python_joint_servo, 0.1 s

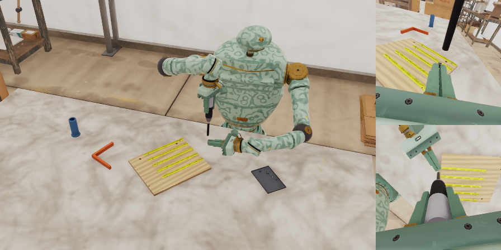R joints 130 27 -81 85 -126 143 -56, 535 -133 315, 0 0 -100, 89 -46 0, 30. L joints 73 15 -61 79 136 -61 130, 540 -119 125, -18 -96 -21, -98 18 -1, 2. Torso joints 178. Base. Camera 1832 58 1240, -77 -17 -61, -22 98 0
right.servo_j([2.263, 0.473, -1.412, 1.476, -2.207, 2.494, -0.975])
right.gripper.move(0.030)
left.servo_j([1.269, 0.254, -1.061, 1.387, 2.374, -1.063, 2.262])
left.gripper.move(0.002)
torso.move(0.178)
base.move(0.000, 0.000, 0.000)

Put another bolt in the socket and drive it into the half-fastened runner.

right.servo_j([2.259, 0.472, -1.410, 1.478, -2.208, 2.491, -0.972])
right.gripper.move(0.021)
left.gripper.move(0.000)
